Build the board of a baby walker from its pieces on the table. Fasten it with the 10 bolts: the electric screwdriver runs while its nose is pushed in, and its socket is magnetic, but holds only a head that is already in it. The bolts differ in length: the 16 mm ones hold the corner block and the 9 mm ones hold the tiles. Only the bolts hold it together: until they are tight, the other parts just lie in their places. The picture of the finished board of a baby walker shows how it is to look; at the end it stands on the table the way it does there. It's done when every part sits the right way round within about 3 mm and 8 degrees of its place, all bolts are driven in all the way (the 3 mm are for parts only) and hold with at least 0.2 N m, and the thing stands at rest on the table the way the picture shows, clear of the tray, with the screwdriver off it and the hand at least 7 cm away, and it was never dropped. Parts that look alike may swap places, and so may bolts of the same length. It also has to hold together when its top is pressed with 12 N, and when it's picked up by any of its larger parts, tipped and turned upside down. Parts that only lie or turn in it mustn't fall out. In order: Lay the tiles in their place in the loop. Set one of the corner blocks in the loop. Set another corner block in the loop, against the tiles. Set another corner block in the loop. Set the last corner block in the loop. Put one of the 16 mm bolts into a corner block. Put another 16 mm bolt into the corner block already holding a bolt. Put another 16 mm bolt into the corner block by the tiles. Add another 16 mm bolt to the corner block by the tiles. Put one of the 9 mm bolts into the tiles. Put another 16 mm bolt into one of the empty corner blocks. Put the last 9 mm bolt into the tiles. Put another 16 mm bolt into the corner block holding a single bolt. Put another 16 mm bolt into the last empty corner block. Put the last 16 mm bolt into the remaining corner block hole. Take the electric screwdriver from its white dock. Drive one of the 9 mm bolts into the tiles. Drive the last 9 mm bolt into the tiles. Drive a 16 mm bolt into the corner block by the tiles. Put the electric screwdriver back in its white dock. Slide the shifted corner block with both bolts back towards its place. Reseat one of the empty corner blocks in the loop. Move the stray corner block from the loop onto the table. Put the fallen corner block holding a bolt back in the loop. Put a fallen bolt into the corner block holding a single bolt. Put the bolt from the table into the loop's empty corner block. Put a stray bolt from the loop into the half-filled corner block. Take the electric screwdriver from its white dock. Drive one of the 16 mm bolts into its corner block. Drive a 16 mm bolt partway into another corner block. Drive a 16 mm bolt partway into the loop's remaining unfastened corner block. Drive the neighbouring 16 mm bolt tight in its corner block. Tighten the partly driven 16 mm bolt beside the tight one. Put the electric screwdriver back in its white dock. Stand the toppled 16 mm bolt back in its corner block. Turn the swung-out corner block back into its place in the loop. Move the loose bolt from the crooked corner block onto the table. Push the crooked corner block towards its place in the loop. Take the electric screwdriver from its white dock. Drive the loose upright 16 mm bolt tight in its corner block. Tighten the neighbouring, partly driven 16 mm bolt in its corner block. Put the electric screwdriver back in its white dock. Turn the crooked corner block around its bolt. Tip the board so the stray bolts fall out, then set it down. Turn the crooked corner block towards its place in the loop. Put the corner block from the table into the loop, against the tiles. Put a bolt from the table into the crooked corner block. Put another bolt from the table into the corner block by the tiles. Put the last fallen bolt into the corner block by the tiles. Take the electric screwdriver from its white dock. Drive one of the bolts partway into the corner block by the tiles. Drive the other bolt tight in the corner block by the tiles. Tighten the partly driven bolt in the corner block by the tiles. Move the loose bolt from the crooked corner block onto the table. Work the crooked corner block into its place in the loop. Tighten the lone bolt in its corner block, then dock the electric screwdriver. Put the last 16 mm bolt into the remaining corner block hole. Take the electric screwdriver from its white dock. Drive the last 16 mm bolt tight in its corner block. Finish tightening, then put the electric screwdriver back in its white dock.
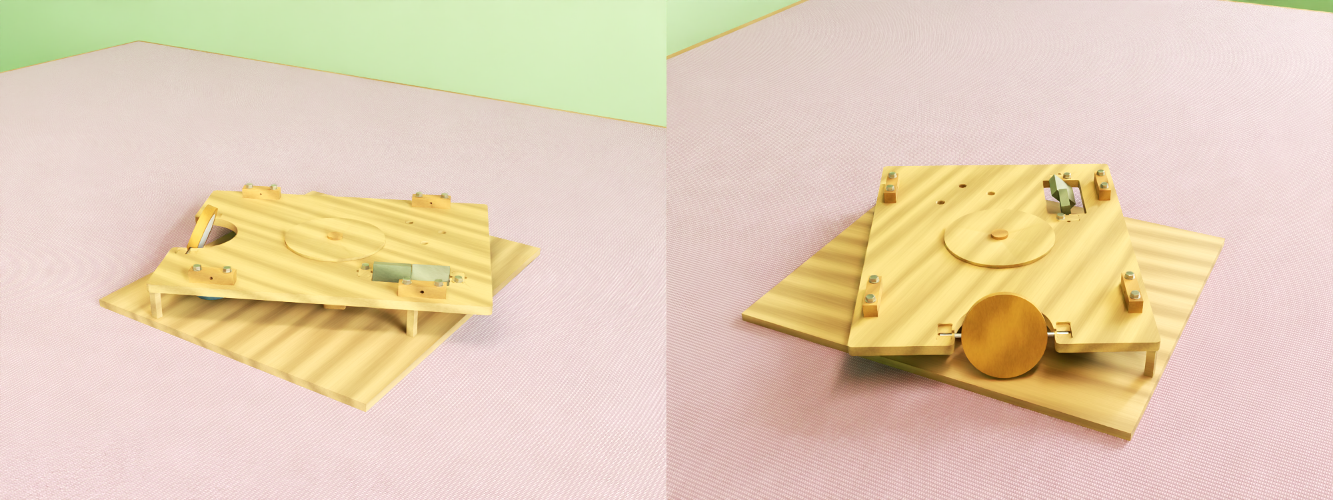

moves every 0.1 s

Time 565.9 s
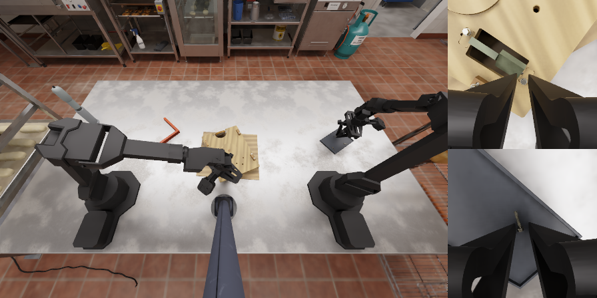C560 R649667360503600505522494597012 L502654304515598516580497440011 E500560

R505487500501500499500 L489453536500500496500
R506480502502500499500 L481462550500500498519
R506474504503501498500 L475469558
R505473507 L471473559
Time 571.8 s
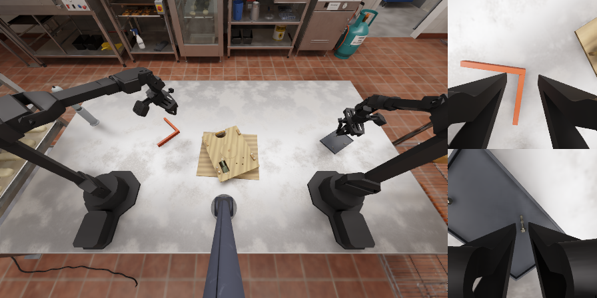C560 R646662360503600504510496599012 L440634369513598516578500438030 E500560

R494493503502494499500
R494494502502495499500
R496494502
hold
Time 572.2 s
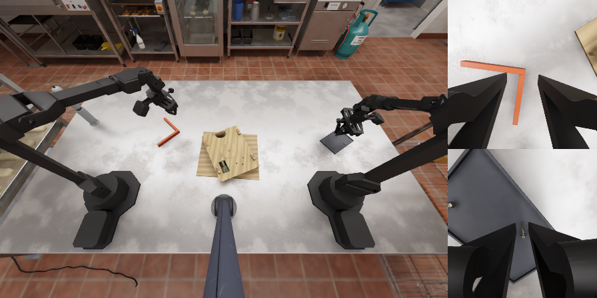C560 R644662360502600504505496600012 L440634369513598516578500438030 E500560

hold
hold
hold
hold
hold
hold
hold
hold
hold
hold
hold
hold
R500493503
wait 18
R500496502
R501501501
R501505500
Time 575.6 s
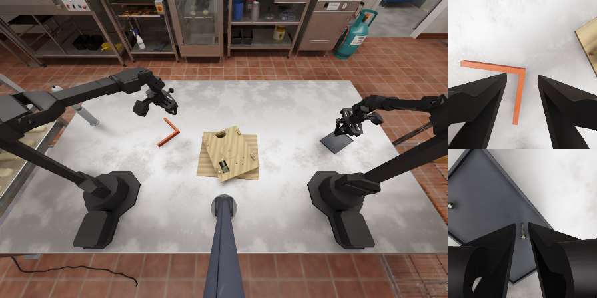C560 R644662360503600505505495600012 L440634369513598516578500438030 E500560

R501507500502499500500
R501508500
R501508500
R501506500
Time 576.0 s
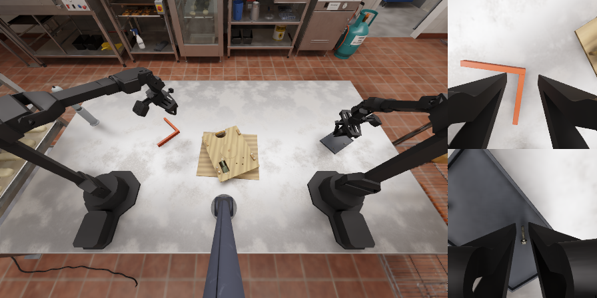C560 R644665360503600506504494600012 L440634369513598516578500438030 E500560

R501505501
hold
R500503501
R500502500
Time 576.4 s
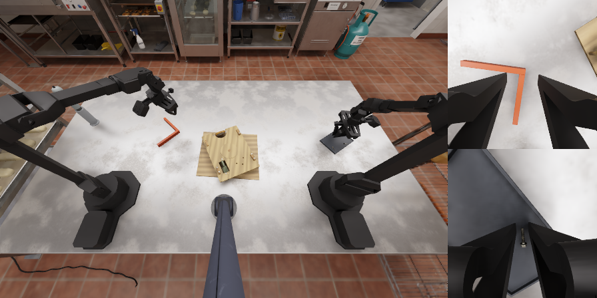C560 R644666360503600506504494600012 L440634369513598516578500438030 E500560

R500503500
hold
hold
R500502500501500500487
hold
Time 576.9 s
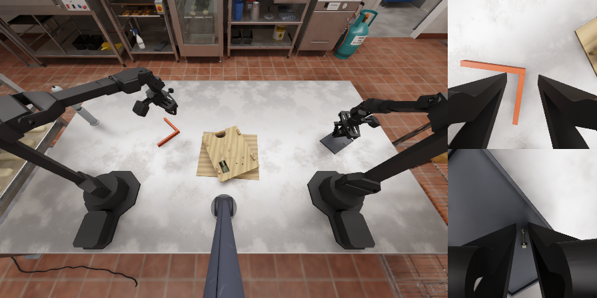C560 R644667359502600505504494600007 L440634369513598516578500438030 E500560

hold
hold
hold
hold
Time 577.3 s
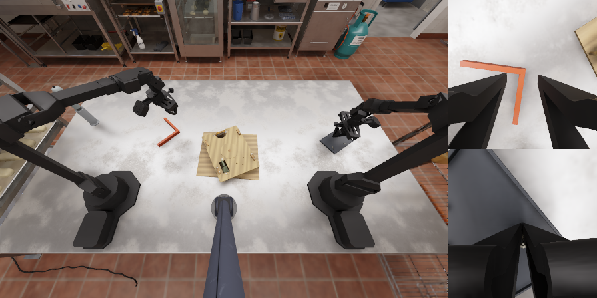C560 R644667359502600505505494600001 L440634369513598516578500438030 E500560

hold
hold
hold
hold
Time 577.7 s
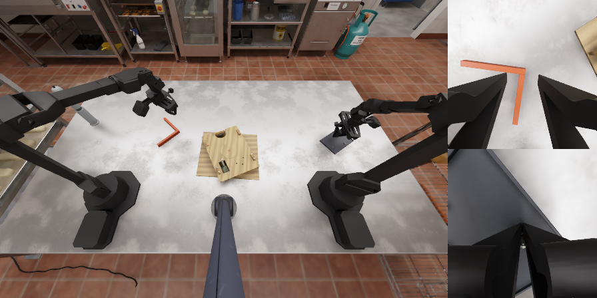C560 R644667359503600506505494600001 L440634369513598516578500438030 E500560

hold
hold
hold
hold
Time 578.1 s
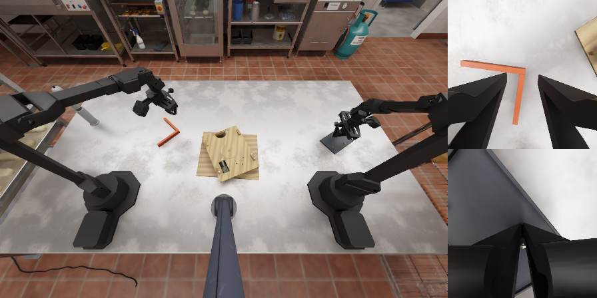C560 R644667359503600506504494600002 L440634369513598516578500438030 E500560

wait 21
R500499503
R501490505502500499500
R501478507503501499500
R495466510503504501500
R487459515504508504500
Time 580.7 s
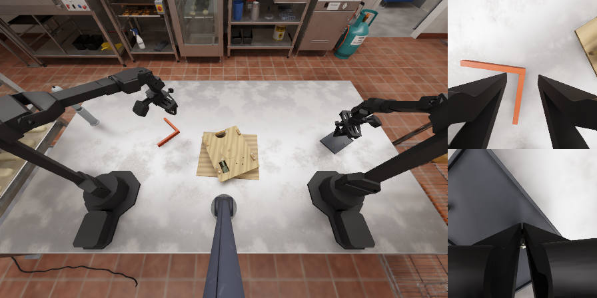C560 R644664359502600505506495600002 L440634369513598516578500438030 E500560

R476466520503513508500
R468478523501516511500
R464487525500518513500
R462493525499519514500
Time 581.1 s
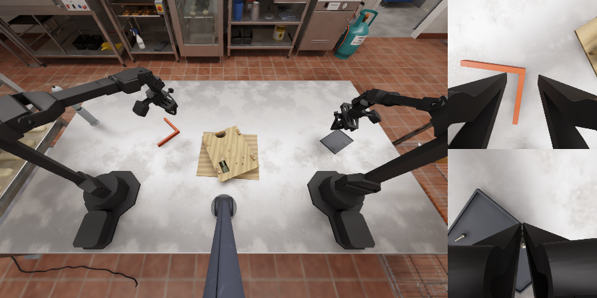C560 R635657364493600506523496597002 L440634369513598516578500438030 E500560

R461496524498519514500
R460496523498519514500
R458496522497519514500
R456496522496519514500
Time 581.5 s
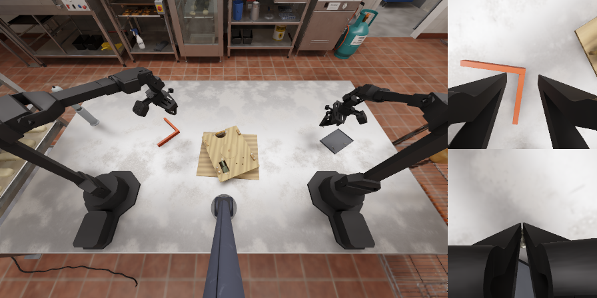C560 R622657370478598504545506589002 L440634369513598516578500438030 E500560

R456495521495518514500
R456495521494518514500
R456494520493518514500
R456493519492518514500
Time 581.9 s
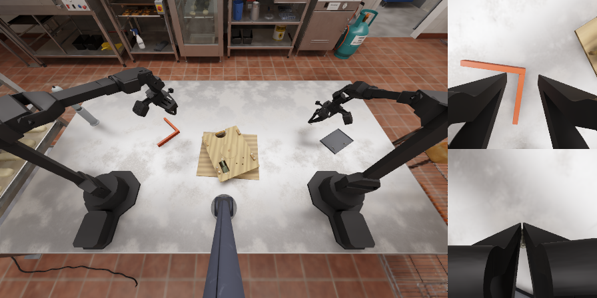C560 R609658375465594502561521577002 L440634369513598516578500438030 E500560

R456491518492517514500
R455490516491516514500
R455490515490516514500
R455490513489516514500
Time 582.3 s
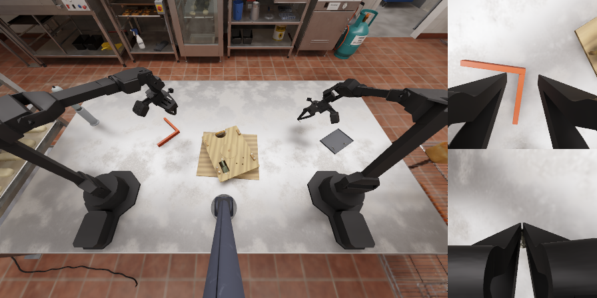C560 R595657379452588500570539560002 L440634369513598516578500438030 E500560

R455490512489516514500
R455489512488515513500
R454488511487514513500
R454487511487514513500 L502490502
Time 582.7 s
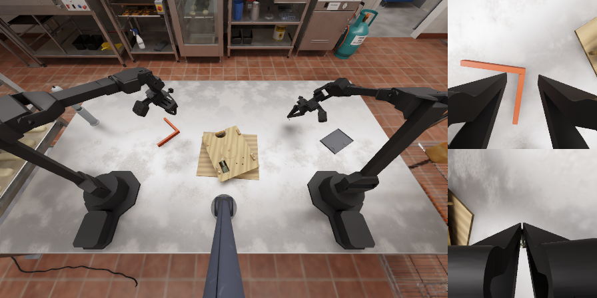C560 R581655381440580496573557539002 L440634369513598516578500438030 E500560

R454486509486513513500 L507492505504502499500
R455486509485513513500 L515493509506504500500
R455485507485512513500 L528491514509507500500
R454484507484512512500 L540490518511510500500
